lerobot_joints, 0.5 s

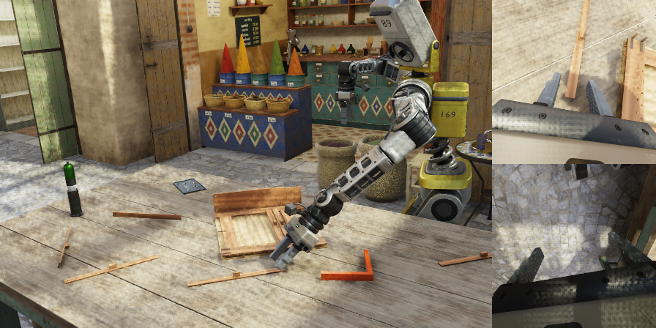R joints 104 59 -91 129 -77 94 -110, 327 -202 221, -1 1 -100, -1 100 1, 110. L joints 77 101 -118 85 35 -13 -107, 331 695 32, 58 41 -71, 57 -82 -1, 44. Torso joints 371. Base. Camera -72 1771 677, 39 -87 -30, -92 -39 -6
{"right_j1.pos": 103.9, "right_j2.pos": 59.5, "right_j3.pos": -90.8, "right_j4.pos": 129.5, "right_j5.pos": -77.0, "right_j6.pos": 93.6, "right_j7.pos": -110.1, "right_grip.pos": 100, "left_j1.pos": 76.8, "left_j2.pos": 101.2, "left_j3.pos": -118.0, "left_j4.pos": 85.1, "left_j5.pos": 34.8, "left_j6.pos": -12.5, "left_j7.pos": -106.8, "left_grip.pos": 40, "t1.pos": 371.1, "forward.pos": 0.0, "left.pos": 0.0, "turn_left.pos": 0.0}

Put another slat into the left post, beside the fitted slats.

{"right_j1.pos": 103.9, "right_j2.pos": 59.2, "right_j3.pos": -90.8, "right_j4.pos": 129.3, "right_j5.pos": -77.0, "right_j6.pos": 93.7, "right_j7.pos": -110.0, "right_grip.pos": 100, "left_j1.pos": 84.6, "left_j2.pos": 97.8, "left_j3.pos": -128.9, "left_j4.pos": 80.8, "left_j5.pos": 24.5, "left_j6.pos": -10.3, "left_j7.pos": -94.9, "left_grip.pos": 31, "t1.pos": 371.1, "forward.pos": 0.0, "left.pos": -0.1, "turn_left.pos": 0.0}
